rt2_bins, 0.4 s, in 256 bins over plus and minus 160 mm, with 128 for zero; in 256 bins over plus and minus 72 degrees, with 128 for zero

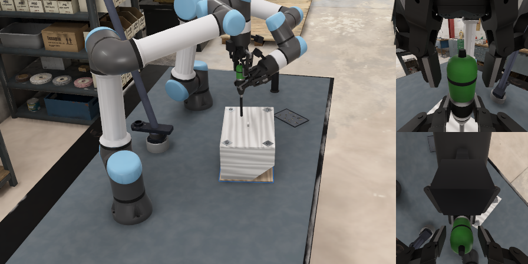R 378 1 409, 0 0 -100, 71 -71 0, 56. L 383 6 347, -67 -67 -31, -70 71 0, 35. Camera 736 -1582 1143, -28 80 -53, 95 29 -6

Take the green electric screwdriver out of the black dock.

0 127 128 119 128 128 128 87 128 128 128 128 128 128 181
